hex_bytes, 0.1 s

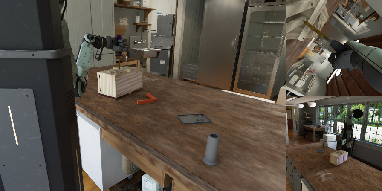R -80 101 1258, 100 4 -6, 6 5 100, 0, tips 44 76 123, 27 49 78, 6 48 77, -14 45 71. Base. Camera 425, 1 32 95, 100 -2 0

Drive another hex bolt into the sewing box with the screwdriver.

8177FD808800800800FFF800800800800800800800800800800800800800800800
